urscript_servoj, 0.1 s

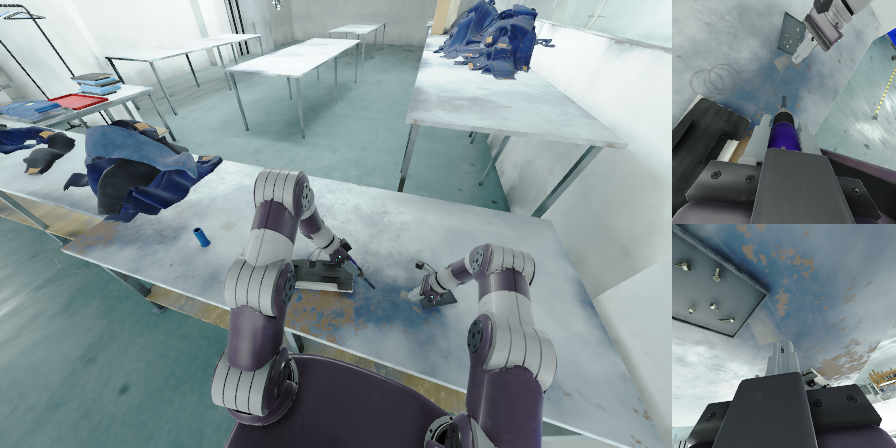R joints 5 68 8 79 43 39 58, 507 -135 59, -5 44 -90, -98 15 13, 2. L joints 7 41 8 107 61 45 -114, 460 101 214, 5 -62 -78, -82 -48 32, 37. Torso joints 763. Base. Camera 21 25 881, 67 22 -71, 31 -95 0
servoj([0.0957, 1.1834, 0.1431, 1.3725, 0.7530, 0.6864, 1.0083]) # right
rq_move(250) # right
servoj([0.1288, 0.7216, 0.1313, 1.8714, 1.0700, 0.7856, -1.9904]) # left
rq_move(155) # left
set_torso([0.763])
set_base([0.000, 0.000, 0.0000])

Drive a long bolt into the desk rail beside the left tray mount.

servoj([0.0851, 1.1558, 0.1968, 1.4015, 0.9035, 0.7454, 0.7603]) # right
rq_move(255) # right
servoj([0.0872, 0.7303, 0.1809, 1.8677, 1.2061, 0.8213, -2.1896]) # left
rq_move(255) # left
